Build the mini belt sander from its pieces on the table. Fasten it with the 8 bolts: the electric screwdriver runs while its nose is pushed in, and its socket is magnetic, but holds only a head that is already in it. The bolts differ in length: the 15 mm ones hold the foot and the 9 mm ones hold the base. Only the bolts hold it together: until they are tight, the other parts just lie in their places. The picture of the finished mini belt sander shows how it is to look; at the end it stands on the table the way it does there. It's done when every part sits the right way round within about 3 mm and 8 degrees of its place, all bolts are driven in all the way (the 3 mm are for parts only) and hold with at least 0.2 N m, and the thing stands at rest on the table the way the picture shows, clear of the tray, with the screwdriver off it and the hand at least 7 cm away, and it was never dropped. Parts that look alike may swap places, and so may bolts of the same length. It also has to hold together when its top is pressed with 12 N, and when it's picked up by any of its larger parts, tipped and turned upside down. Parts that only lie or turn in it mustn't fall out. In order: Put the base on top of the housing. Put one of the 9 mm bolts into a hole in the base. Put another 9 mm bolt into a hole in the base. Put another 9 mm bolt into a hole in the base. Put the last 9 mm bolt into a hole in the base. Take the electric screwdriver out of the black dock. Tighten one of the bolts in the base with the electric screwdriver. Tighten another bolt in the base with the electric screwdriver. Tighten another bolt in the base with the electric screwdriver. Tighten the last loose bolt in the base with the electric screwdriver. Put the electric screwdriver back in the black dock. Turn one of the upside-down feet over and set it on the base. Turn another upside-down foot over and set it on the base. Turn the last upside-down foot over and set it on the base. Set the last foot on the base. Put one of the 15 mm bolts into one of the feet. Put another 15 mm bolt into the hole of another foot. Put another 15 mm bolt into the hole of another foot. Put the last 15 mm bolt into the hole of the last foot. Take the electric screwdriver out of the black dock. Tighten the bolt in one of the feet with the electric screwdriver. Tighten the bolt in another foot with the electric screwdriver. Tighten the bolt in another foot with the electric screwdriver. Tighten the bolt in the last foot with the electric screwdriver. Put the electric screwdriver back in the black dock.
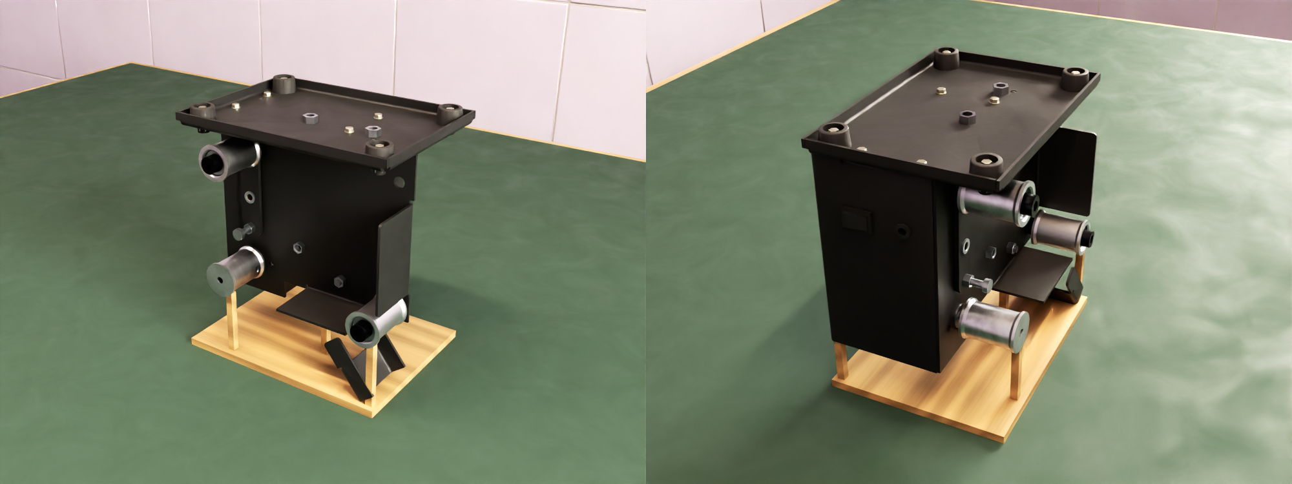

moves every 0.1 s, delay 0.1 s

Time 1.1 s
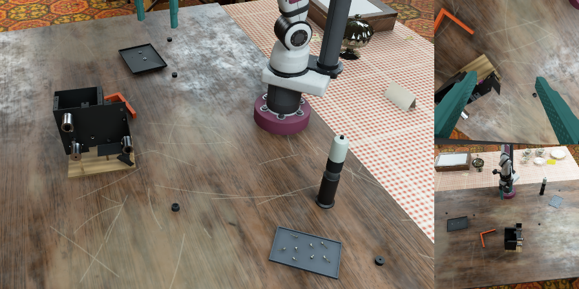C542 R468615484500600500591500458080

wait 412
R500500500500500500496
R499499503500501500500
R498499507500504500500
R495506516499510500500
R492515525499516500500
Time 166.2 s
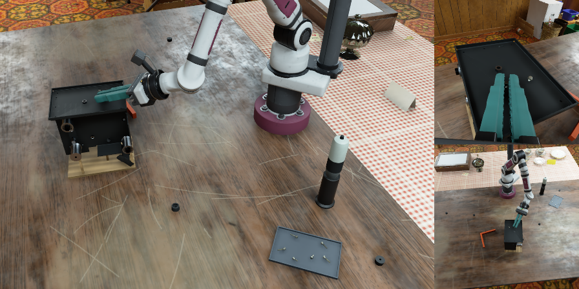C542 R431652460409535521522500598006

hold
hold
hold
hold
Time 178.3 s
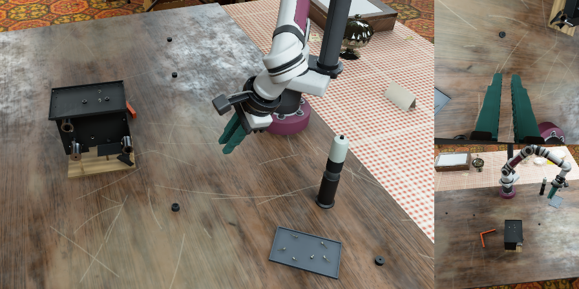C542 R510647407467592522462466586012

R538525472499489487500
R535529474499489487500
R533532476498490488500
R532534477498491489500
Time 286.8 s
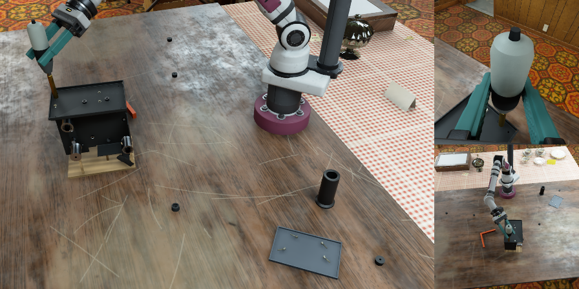C542 R400626459444547432423499563037

hold
hold
hold
hold
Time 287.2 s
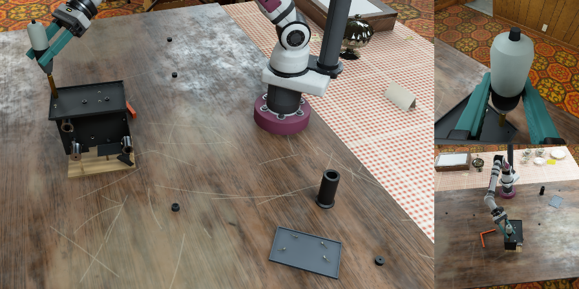C542 R400626459443547432423499564037

hold
hold
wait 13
R500501500
R500499500
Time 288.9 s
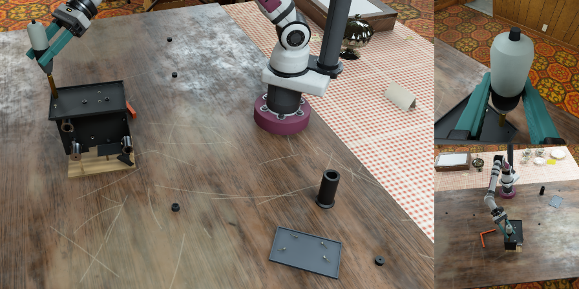C542 R400626459443547432423499564037

R500498500
R500497500
R500495500
R500492500
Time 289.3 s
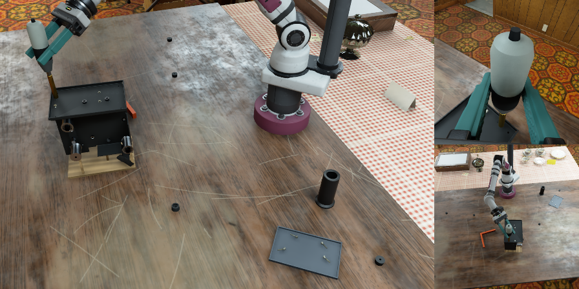C542 R400626459443547432423499564037

R500489499
R501489497
R503491490
R504494483
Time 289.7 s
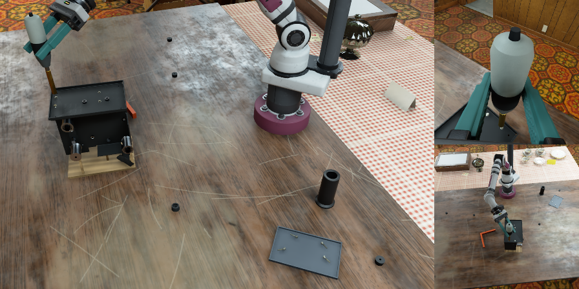C542 R400622458443547432423499564037

R505498480
R505500481
R503502487
R502505494
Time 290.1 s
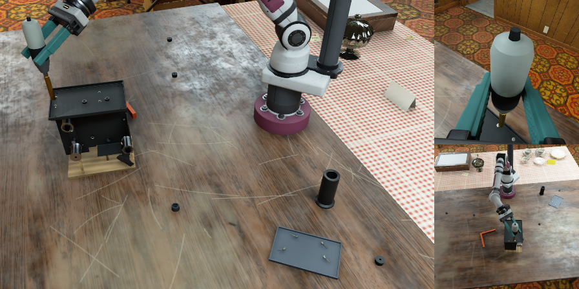C542 R402621450443547432423499564037

R502504498
hold
hold
hold
hold
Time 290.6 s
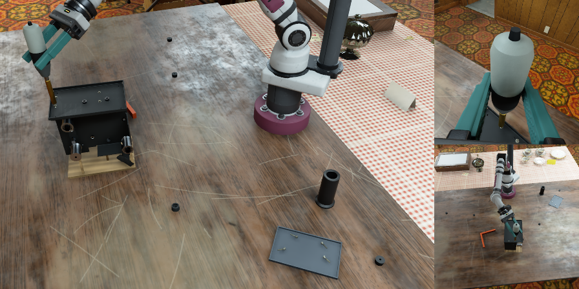C542 R402623449443547432423499564037

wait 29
R499501501
R499503501
R500503501
R500503501
R500502501
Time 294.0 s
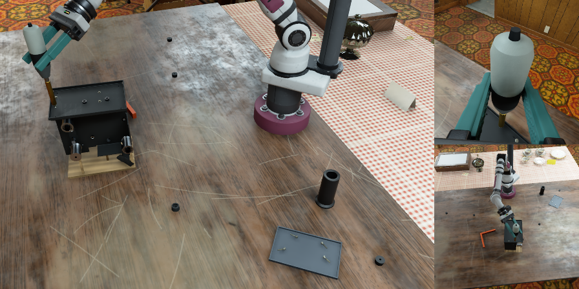C542 R402624449443547432423499564037

R501502501
R501502501
R500502501
R499503500
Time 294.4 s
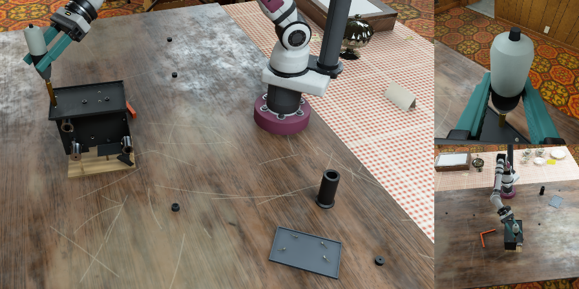C542 R402624449443546432423499564037

hold
R499504500
hold
R499504501
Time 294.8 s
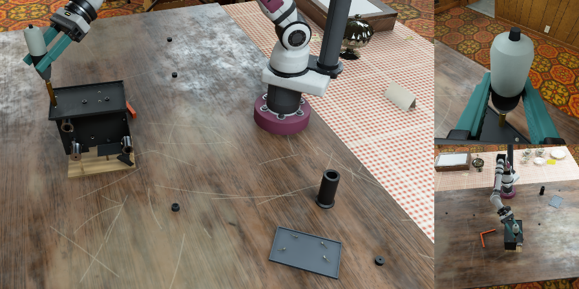C542 R402625449444547432423500564037

R499505501
hold
R499505500
R499505500
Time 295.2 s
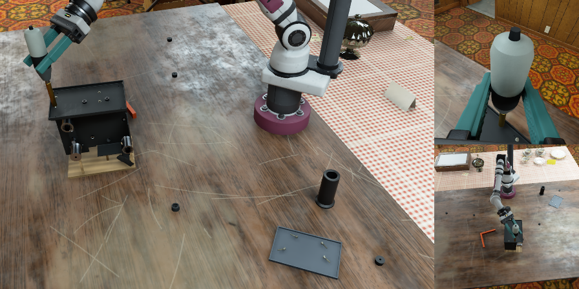C542 R402625449444546432423500564037

R500506500
hold
hold
R499505500
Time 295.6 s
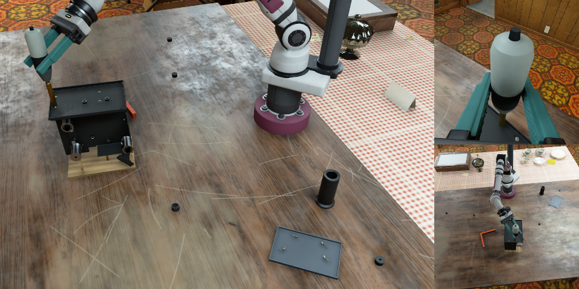C542 R402626450443546432423500564037

hold
hold
hold
hold
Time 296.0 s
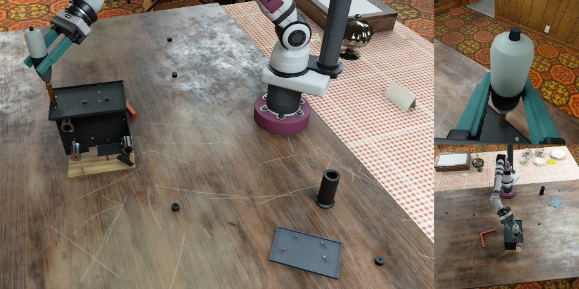C542 R402626449444546432423500564037

hold
hold
R499505500
hold
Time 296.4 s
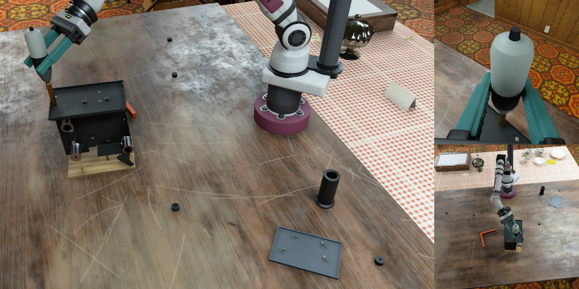C542 R402626449444546432423500564037

hold
hold
R500504501
hold
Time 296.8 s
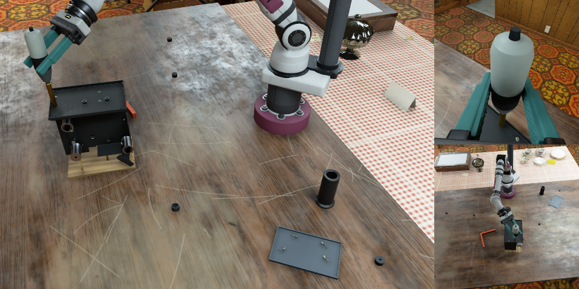C542 R402626449444546432423500564037

hold
R499505500
hold
hold
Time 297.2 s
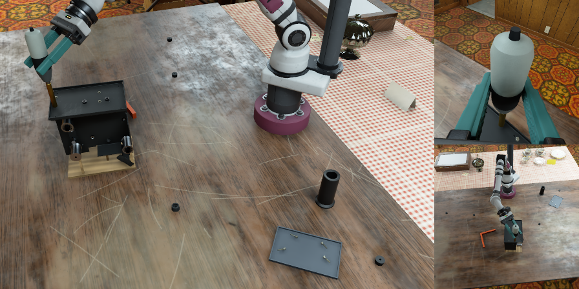C542 R402626449443546432423500564037

hold
hold
R500504500
hold
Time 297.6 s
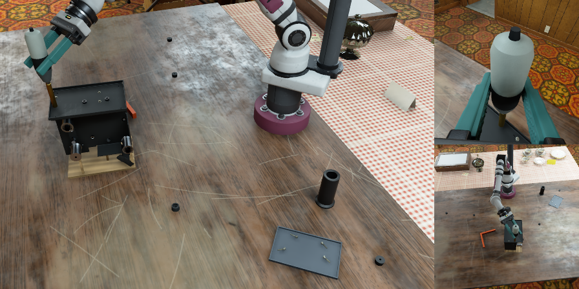C542 R402626449443546432423500564037

hold
hold
hold
hold
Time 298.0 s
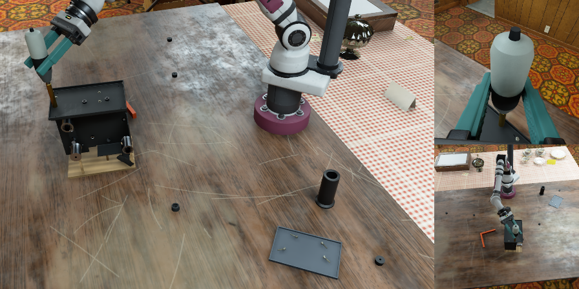C542 R402627449443546432423499564037

R499504500
hold
hold
hold
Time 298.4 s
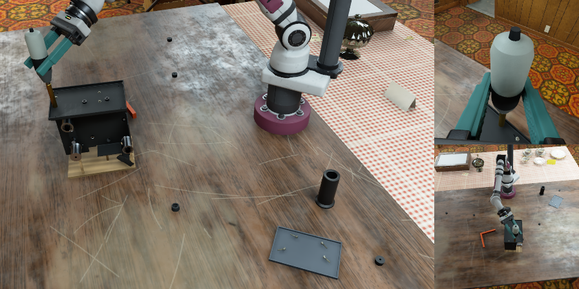C542 R402627449443546432423500564037

hold
hold
hold
hold
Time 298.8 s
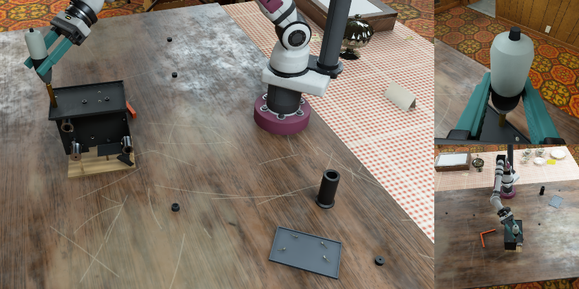C542 R402627449444546432423500563037

hold
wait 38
R500502500
R500499500
R501497500
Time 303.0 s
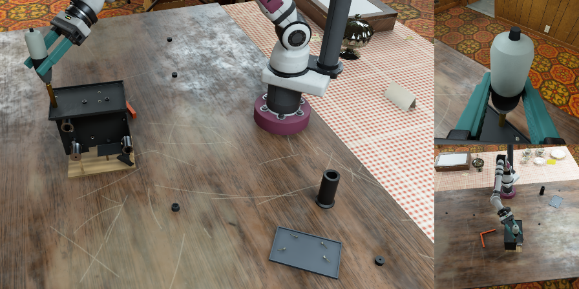C542 R402626449443546432423500564037

R501496500
R500496500
R500493501
R504490501
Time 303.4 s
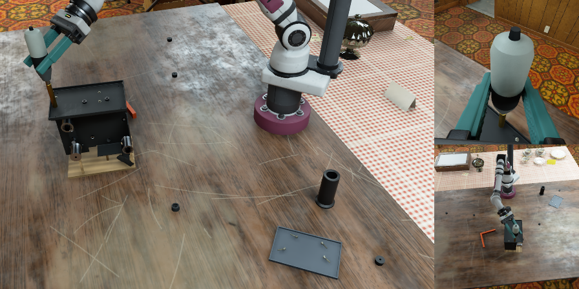C542 R402625449443547432423499564037

R509488500500498500500
R521487497500495500500
R534488495500493500500
R543490494500490500500
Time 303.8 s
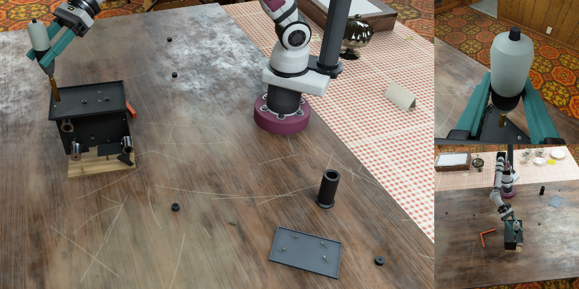C542 R407621449445547430421499561037

R548491494500487499500
R551492494500485499500
R553493492500484499500
R554494490500484499500
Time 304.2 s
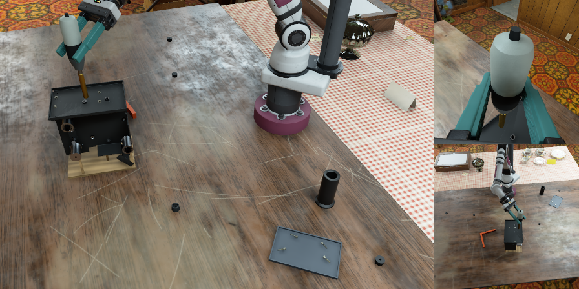C542 R426617447457546422412499548037

R556495489500483499500
R555496489500482499500
R553497489500481499500
R551498489500481500500
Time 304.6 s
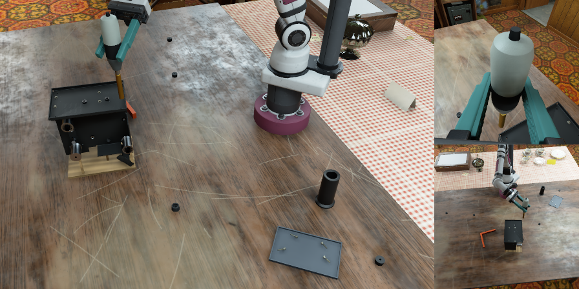C542 R449615442476546415404499527037

R551499490500480499500
R553499490500480499500
R555500490500480499500
R555500490500479499500
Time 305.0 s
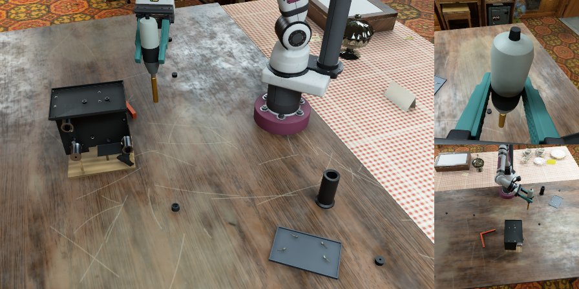C542 R471614437500547411400499500037

R555499490500479499500
R555499489500479499500
R555499489500479500500
R555499489500479500500
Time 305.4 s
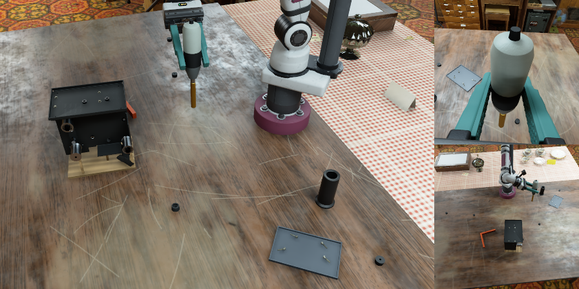C542 R495614433525547415404500472037

R554499489500479499500
R553500489499479499500
R552500489499480499500
R553501489500480499500
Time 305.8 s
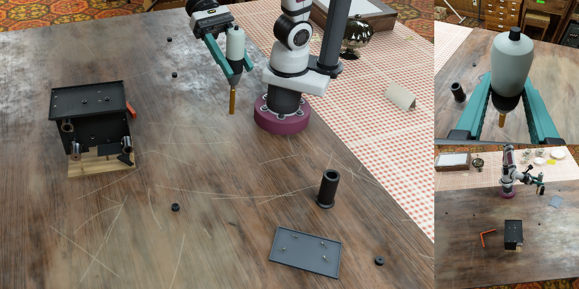C542 R518615428549547426417500445037

R553502490500480499500
R552503491500481499500
R551504492500481499500
R552506493499482499500
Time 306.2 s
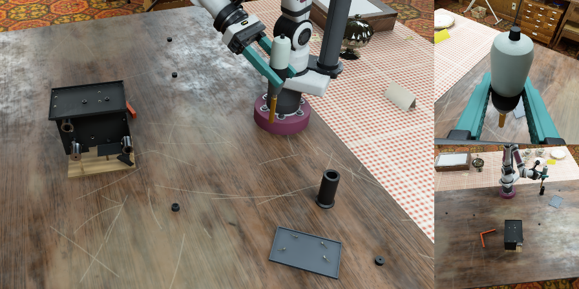C542 R540616423568547443436501423037

R552507495499482499500
R551513497500483500500
R548520499500484500500
R540531502500485499500
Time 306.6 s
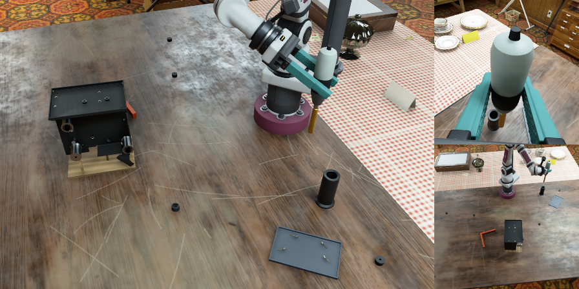C542 R562620420580547463458500409037

R531543503500485499500
R520550501500486500500
R510552499500487500500
R504552499500489500500
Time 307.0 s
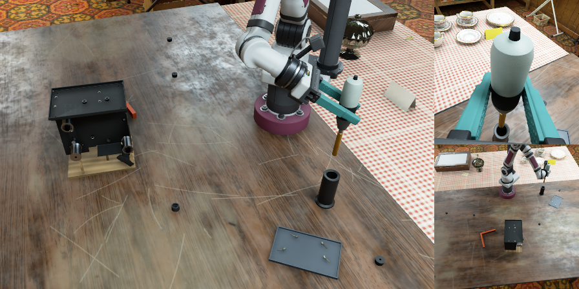C542 R576637420587546482479501402037

R503552500500492501500
R501546500500495501500
R499538501
R498528501
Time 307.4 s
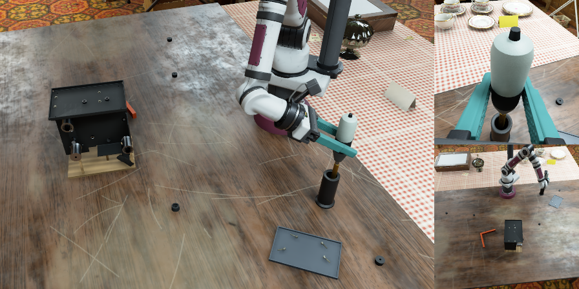C542 R578658420589545493492501400037

R499519500
R500510500
hold
hold
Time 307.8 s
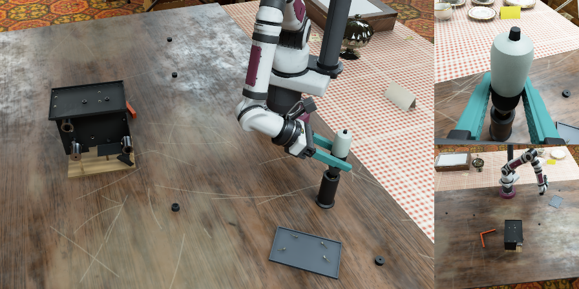C542 R578667420589546493492501400037

hold
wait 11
R499501500
R497503500
R497505501
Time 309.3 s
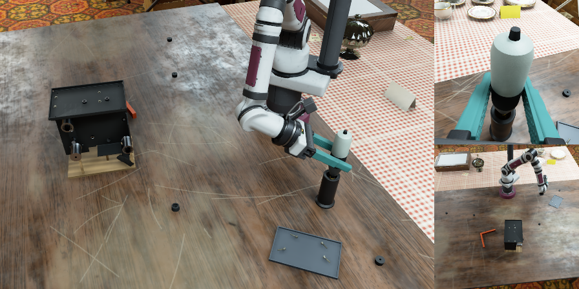C542 R578668420589546493492501400037

R498505501
R500505500
R500505499
R500504500
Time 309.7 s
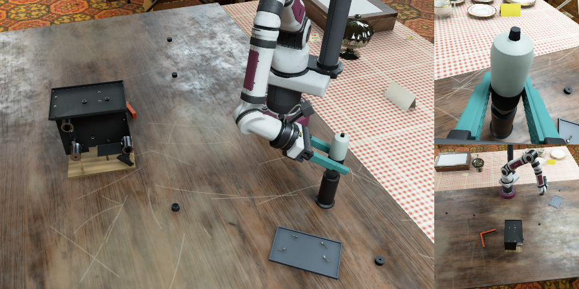C542 R577670420589546493492501400037

R499503501
hold
R499501500
hold
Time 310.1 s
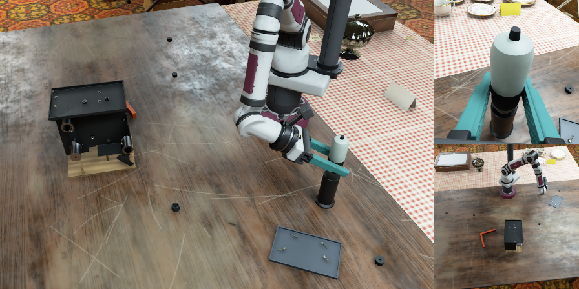C542 R577671420589545493492501400037

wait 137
R499501500500500501527
hold
hold
hold
hold
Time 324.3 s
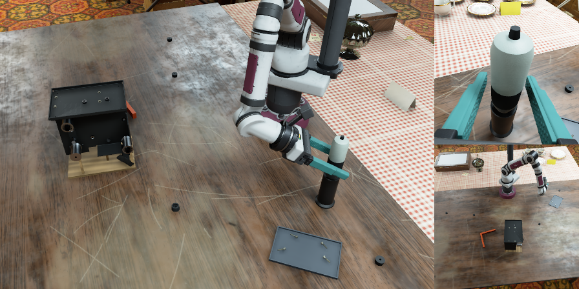C542 R577672420589546493492501400060

hold
R499499500
R492496501
R483491502
R475486502
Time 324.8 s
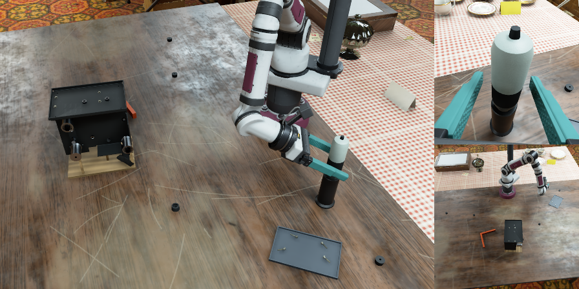C542 R575671420588546493492501400064

R470483502499500500500
R471485502498499500500
R476489500496497501466
R484495495492492502500
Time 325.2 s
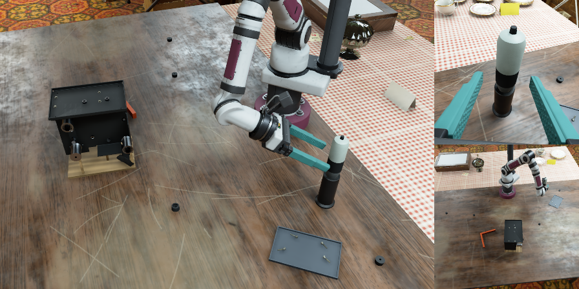C542 R564665421588546492492499400064

R492501491487488503500
R497505487481483504500
R500508485477480504500
R502509484475479504500
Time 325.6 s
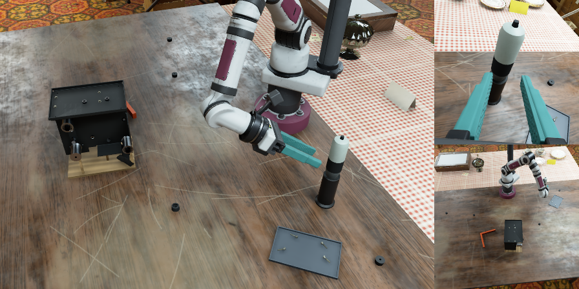C542 R559664418587549499510481402031

R504510483474478504500
R505511483474478504500
R505511483475478503500
R506511483476478502500
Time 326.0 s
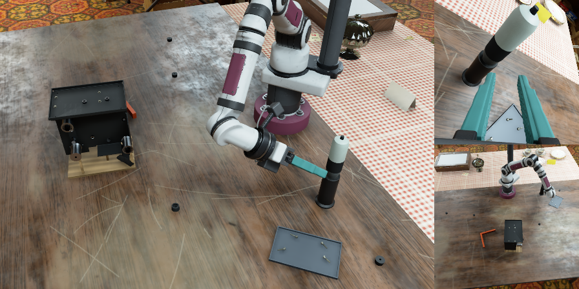C542 R561668411583555507541449424030

R507511483476477502500
R508510483476477502500
R509510483476477501500
R509511483476476500500
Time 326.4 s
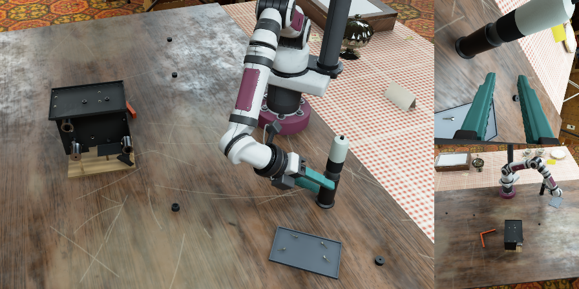C542 R563673403577562515563430465030

R509511484476476500500
R510510484477476500500
R511509483477476500500
R512509484477475499500
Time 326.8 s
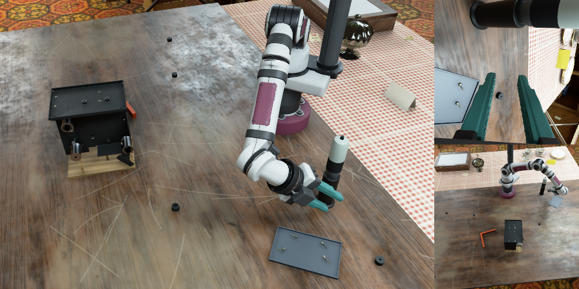C542 R567677397571568520566427514030

R513509485478475499500
R514509486478475499500
R515508486479474498500
R516507487479474498500
